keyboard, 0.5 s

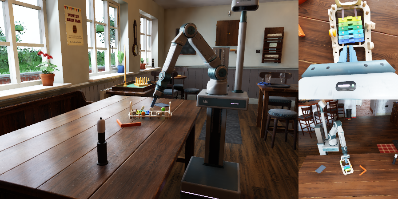R 22 356 1587, -39 92 3, 5 -1 100, 6. Base. Camera 444, 0 19 98, 100 0 0

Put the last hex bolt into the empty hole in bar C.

> a8 f17 s17 j3 x3
